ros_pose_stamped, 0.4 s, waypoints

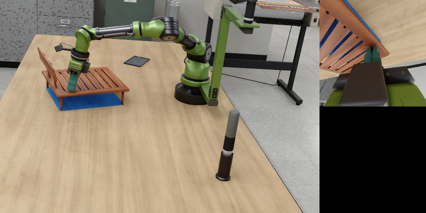R 528 169 93, 21 -4 -98, 17 99 -1, 6. Camera 432 1802 748, -14 -90 -40, -99 11 10
pose: {position: {x: 0.5281, y: 0.1694, z: 0.0935}, orientation: {x: 0.085, y: 0.990, z: -0.012, w: 0.109}}
gripper: {position: 0.0061}

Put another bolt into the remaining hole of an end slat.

pose: {position: {x: 0.5281, y: 0.1695, z: 0.0920}, orientation: {x: 0.086, y: 0.990, z: -0.012, w: 0.109}}
gripper: {position: 0.0001}
